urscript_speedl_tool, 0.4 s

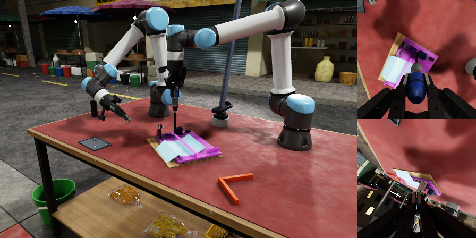R -262 370 1158, 75 52 -41, 17 45 88, 2. L -15 239 1146, -1 100 0, 60 0 80, 29. Camera 482, 0 31 95, 100 0 0

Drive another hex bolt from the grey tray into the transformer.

speedl(in_tool([-0.035, 0.035, 0.049, 0.30, -0.22, 1.17]), a=5) # right
rq_move(255) # right
speedl(in_tool([0.000, 0.000, 0.000, 0.00, 0.00, 0.00]), a=5) # left
rq_move(255) # left
